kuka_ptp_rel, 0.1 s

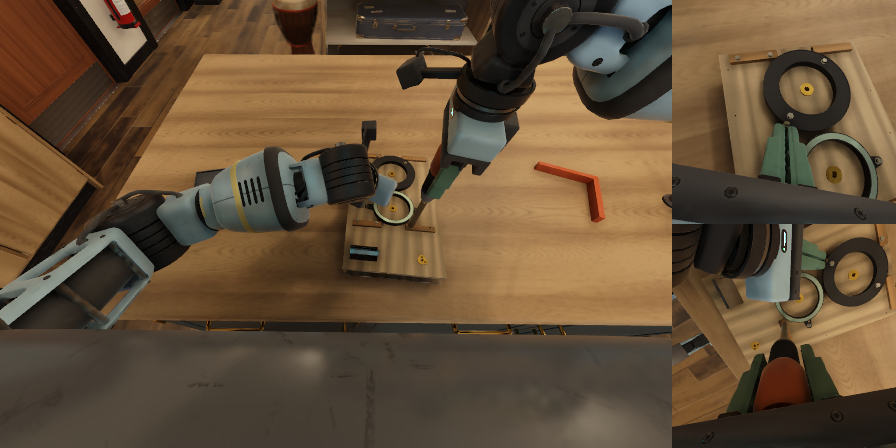R joints 133 41 -88 115 -78 93 0, 451 -150 180, 1 3 -100, 97 -26 0, 37. L joints 94 11 -75 102 31 -79 -127, 547 -77 49, 56 -32 -76, -49 -87 0, 2. Torso joints 329. Base. Camera 206 1 454, 51 1 -86, 1 -100 0

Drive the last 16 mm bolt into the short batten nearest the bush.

R: GRIP(0.3)
L: GRIP(0.3)
